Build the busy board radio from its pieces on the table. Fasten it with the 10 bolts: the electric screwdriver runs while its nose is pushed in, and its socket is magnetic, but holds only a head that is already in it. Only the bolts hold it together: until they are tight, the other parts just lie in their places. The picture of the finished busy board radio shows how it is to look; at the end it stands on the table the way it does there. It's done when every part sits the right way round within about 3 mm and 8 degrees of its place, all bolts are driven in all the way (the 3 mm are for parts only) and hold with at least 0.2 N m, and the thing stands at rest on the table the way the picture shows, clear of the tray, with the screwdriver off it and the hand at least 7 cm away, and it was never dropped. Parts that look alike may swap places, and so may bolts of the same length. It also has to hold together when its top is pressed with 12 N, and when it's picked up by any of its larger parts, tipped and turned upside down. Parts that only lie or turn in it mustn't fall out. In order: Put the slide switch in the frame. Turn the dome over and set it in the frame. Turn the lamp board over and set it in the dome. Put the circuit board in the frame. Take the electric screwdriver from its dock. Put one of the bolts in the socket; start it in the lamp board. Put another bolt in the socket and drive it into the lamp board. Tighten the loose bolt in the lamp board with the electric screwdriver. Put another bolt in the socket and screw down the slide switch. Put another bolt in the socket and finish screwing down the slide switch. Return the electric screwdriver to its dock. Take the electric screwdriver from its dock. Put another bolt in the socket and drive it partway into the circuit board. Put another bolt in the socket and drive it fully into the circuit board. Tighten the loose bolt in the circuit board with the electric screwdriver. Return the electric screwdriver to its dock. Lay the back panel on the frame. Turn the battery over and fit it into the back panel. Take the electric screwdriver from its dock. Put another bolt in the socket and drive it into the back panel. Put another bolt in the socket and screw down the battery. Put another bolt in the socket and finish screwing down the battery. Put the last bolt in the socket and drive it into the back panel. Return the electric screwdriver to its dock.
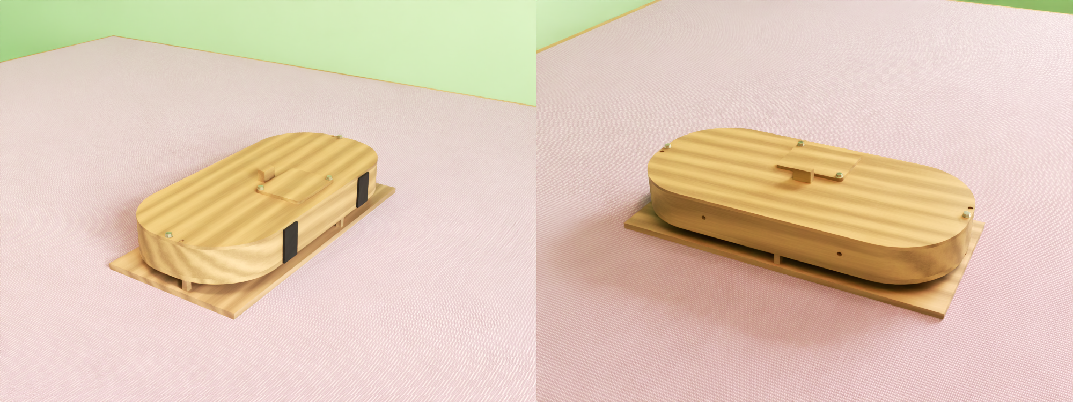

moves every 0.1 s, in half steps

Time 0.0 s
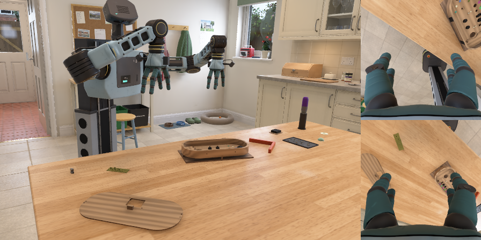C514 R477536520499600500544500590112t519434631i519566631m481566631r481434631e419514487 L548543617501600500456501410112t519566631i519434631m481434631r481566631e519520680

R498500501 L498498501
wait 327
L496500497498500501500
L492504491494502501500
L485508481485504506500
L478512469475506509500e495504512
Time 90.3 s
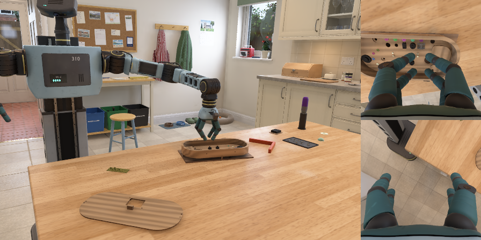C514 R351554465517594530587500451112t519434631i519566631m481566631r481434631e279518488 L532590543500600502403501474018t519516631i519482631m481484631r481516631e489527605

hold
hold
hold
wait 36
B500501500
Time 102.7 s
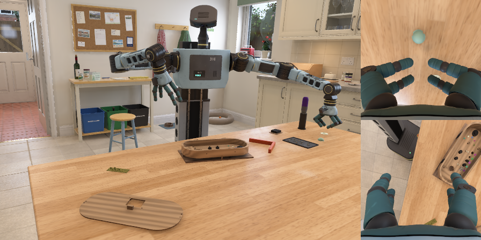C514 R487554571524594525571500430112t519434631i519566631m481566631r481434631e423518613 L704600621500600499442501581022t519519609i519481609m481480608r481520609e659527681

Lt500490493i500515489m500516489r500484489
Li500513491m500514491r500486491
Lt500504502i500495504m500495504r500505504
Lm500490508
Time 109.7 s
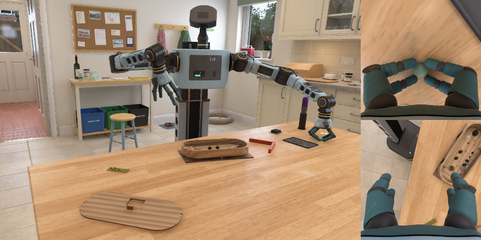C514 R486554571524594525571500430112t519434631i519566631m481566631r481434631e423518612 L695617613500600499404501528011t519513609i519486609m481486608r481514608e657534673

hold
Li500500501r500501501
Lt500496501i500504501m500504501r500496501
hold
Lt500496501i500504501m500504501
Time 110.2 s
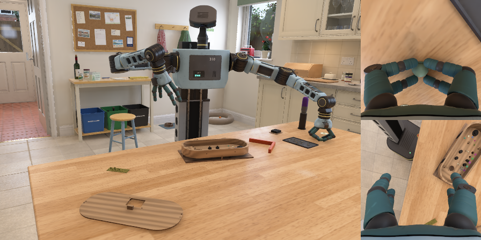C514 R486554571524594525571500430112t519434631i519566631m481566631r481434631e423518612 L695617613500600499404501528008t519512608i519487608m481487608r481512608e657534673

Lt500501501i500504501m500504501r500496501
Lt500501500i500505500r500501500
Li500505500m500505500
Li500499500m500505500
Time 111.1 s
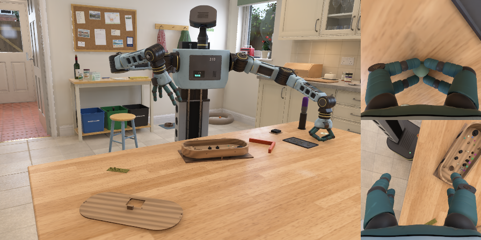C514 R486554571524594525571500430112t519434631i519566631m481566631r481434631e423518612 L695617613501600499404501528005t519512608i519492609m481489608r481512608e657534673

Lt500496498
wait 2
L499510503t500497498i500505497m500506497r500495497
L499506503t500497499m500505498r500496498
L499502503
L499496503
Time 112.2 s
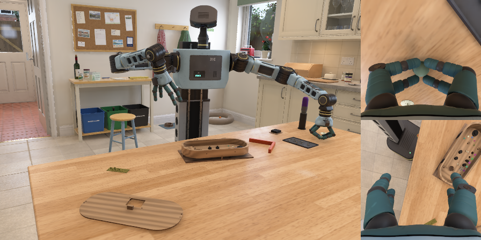C514 R487554571524594525571500430112t519434631i519566631m481566631r481434631e423518613 L695613613500600499404501528005t519513609i519492609m481490609r481511609e657533674

L497452504m500504497
L499452503r500497498
L498460501
L498472501
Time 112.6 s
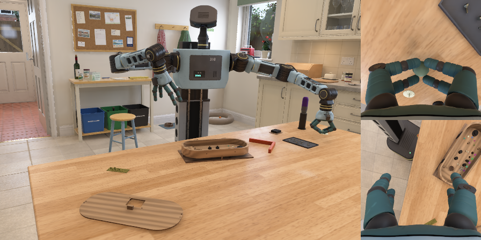C514 R487554571524594525571500430112t519434631i519566631m481566631r481434631e423518613 L695605613500600499404501528005t519513609i519492609m481490609r481511609e658530677

L497484499
hold
hold
hold
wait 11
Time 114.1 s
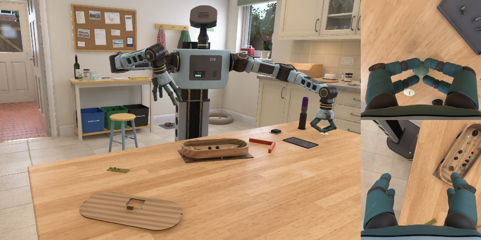C514 R487554571524594525571500430112t519434631i519566631m481566631r481434631e423518613 L695604613500600499404500528005t519513609i519492609m481490609r481511609e658529677

hold
hold
hold
hold
hold
hold
Lt500497498
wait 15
Lm500504498
hold
hold
hold
hold
hold
hold
hold
hold
hold
hold
hold
hold
Lr500497499
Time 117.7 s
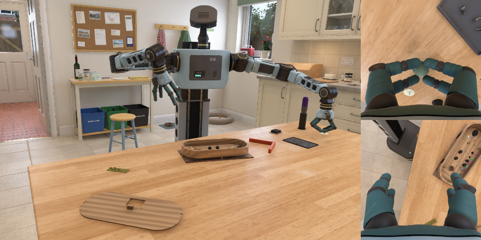C514 R487554571524594525571500430112t519434631i519566631m481566631r481434631e423518613 L695604613500600499404500528005t519513609i519492609m481490609r481511609e658529677

hold
hold
R499500503t500508500i500492500m500492500r500508500 Lm500504497
R502502503502504499500t500512500i500488500m500488500r500512500 L496498500
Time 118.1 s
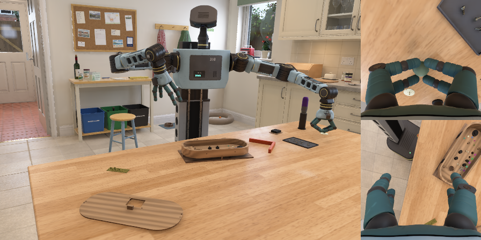C514 R487554571524594525571500430112t519435631i519565631m481565631r481435631e423518613 L695604613500600499404500528005t519513609i519492609m481490609r481511609e658529677

R508504507505510497500t500512500i500488500m500488500r500512500 L491496500500498500500r500497498
R519508510509520492500t500511500i500489500m500489500r500511500 L481494499
R530514513515528489500t500511500i500489500m500489500r500511500 L474492499500496500500
R542520518522540486500t500511500i500489500m500489500r500511500 L465490499500494500500
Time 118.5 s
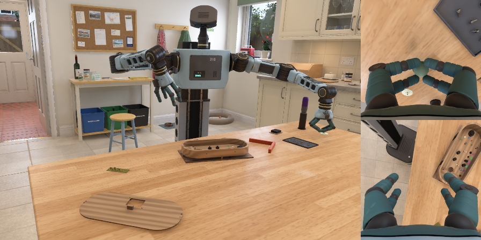C514 R490556572529592527564502423084t519451631i519551631m481551631r481449631e423518613 L692604612500600499404500527005t519513609i519492609m481490609r481511609e659529678

R551524522530548483500t500511500i500489500m500489500r500511500 L458488498500492500500
R563530527538558481500t500511500i500489500m500489500r500511500 L448486497500490500500
R572532531546564479500t500511500i500489500m500489500r500511500 L439484498500490500500
R581536537554570477500t500512500i500489500m500489500r500511500 L431482495501488502500
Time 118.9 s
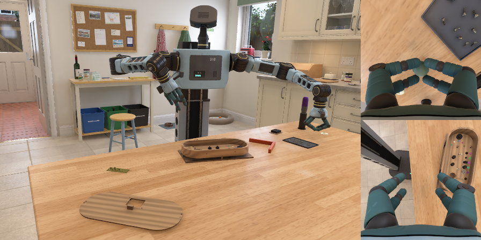C514 R501560576547582532538514408058t519464631i519538632m481538632r481462632e423521614 L684602612501600499402501522005t519513609i519492609m481490609r481511609e659527682

R584540543560572476500t500507500i500488500m500488500r500512500 L428482495501488502500
R588542542566570474500t500505500i500495500m500495500r500505500 L425484494501488502500
R591542540573566475500t500504500i500494500m500494500r500506500 L425486494498488501500
R593544539578562475500t500506498i500492498m500492498r500508498 L427486493498488501500
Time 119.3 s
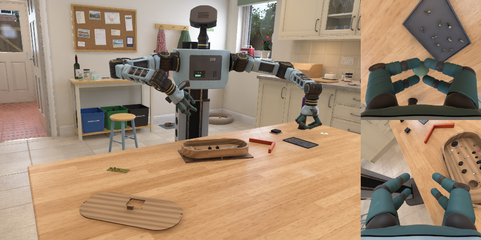C514 R515566582568564535507542409042t519471631i519530632m481530632r481470632e422525615 L673599611501600500401501516005t519512609i519492609m481490609r481511609e659526684

R591546540583556476500t500514496i500479494m500479494r500521494 L427482493501486502500
R591548540585550475500t500500499i500499500m500499500r500501500e524550486 L427480493501486502500
R591548539584544478500t500497501 L425480494501488502500i500503498
R589546540580536478500t500493502e536582496 L426482495500488500500
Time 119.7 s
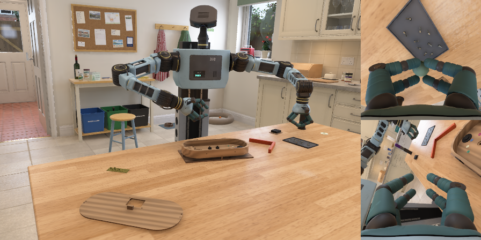C514 R534573589588532534491584446028t519477630i519521630m481521630r481479630e426533613 L659596609501600500400501507004t519512609i519492609m481490609r481511609e659526684

R585540542573530479500i500505501m500505501r500495501e540600510 L425482496501488502500
R582532539564524483500e541604520 L426482498501486502500i500504498m500504498r500496498
R573526532553518484500e543594524 L426480495499488503500
R566520527542512488500e545580523 L428480495500488500500
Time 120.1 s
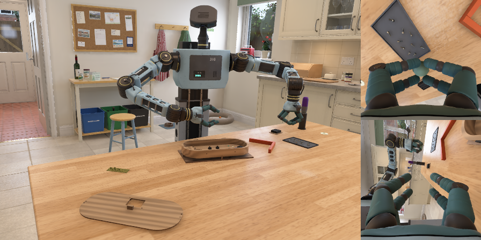C514 R547579594595511530494598481036t519474631i519526631m481526631r481474631e433550615 L648593608501600500400501500004t519512609i519492609m481491609r481511609e659526683

R555514520531510490500 L426478491500488500500
R543508515519506494500e531546515 L426480491500486500500
R530502508511504496500 L424480492501488502500e496506468
R521500504e517522506 L424482492501488502500
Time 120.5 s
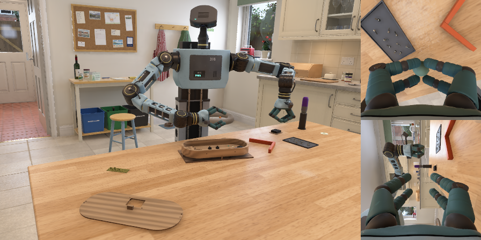C514 R556581597596501526499600499036t519474631i519526631m481526631r481474631e439559617 L636590607501600499400501492004t519512609i519492609m481491609r481511609e659528678

L426480491501488502500
R504498500 L428480490500486500500
R500498500 L429478492500486500500
L428482495498488501500
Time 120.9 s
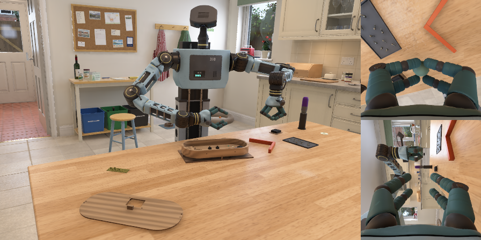C514 R558581597597500526500600501036t519474631i519526631m481526631r481474631e440560618 L622586605501600500401501484004t519512609i519492609m481491609r481511609e657529672

L431484495499488503500
L435486495498490505500
L441484492499490507500
L443486493499492510500
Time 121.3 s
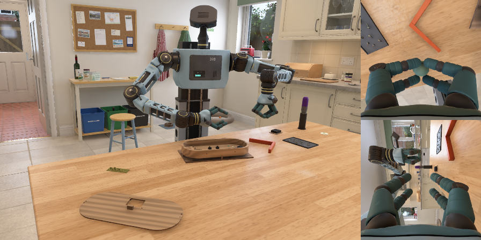C514 R558581597597500526500600500036t519474631i519526631m481526631r481474631e440560618 L610584603499600499403499477004t519512609i519492609m481491609r481511609e655532666

L446488494498494513500
L454490496495494516500
L463492496495496519500
L470496496492498523500e504498511
